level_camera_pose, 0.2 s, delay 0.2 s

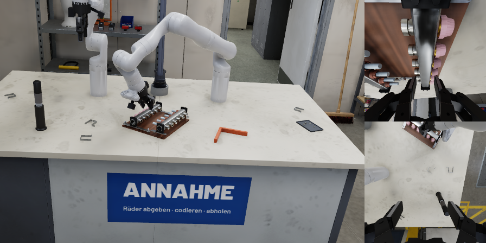R -399 414 1687, 0 100 0, 5 0 -100, 85. L -120 724 1711, 27 82 50, -88 1 47, 37. Camera 1566, 3 42 91, 100 -7 0
R400604672500600500505500400085 L470681678527582550412501547037

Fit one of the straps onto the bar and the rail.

L470672678527582550412501547037
